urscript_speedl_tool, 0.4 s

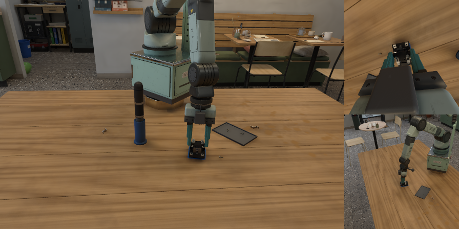R 97 451 696, -1 99 -14, -99 0 13, 46. Camera 508, 1 45 89, 100 -3 0

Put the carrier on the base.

speedl(in_tool([-0.002, 0.000, 0.006, 0.00, 0.00, 0.00]), a=5)
rq_move(158)
